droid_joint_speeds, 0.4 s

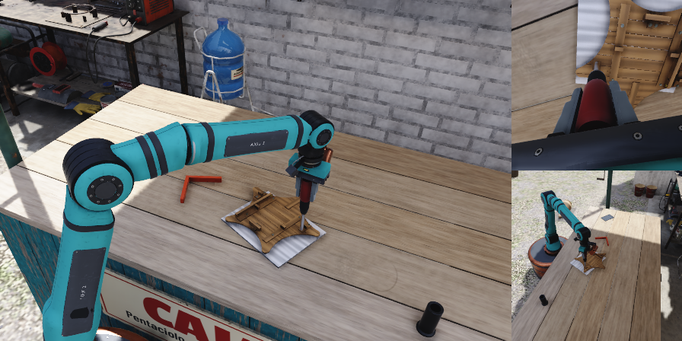R joints 36 14 87 -1 80 -31, 653 -432 930, -1 0 -100, 8 100 0, 34. Base. Camera -267 -667 1732, 73 32 -61, 41 -91 2

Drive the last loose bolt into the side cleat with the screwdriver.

[0.00, 0.00, 0.00, 0.00, 0.00, 0.00, 0.78, 0.000, 0.000, 0.000]
